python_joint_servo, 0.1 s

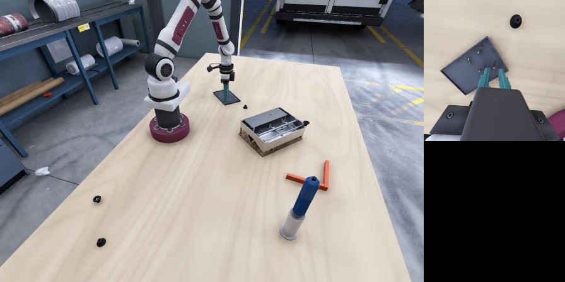R joints -62 37 118 -11 28 55, 173 310 29, 4 1 -100, 7 -100 0, 20. Camera 400 -648 591, -23 71 -66, 95 30 0
arm.servo_j([-1.077, 0.641, 2.062, -0.198, 0.489, 0.952])
arm.gripper.move(0.020)

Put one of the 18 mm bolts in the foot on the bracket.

arm.servo_j([-1.078, 0.647, 2.060, -0.196, 0.484, 0.954])
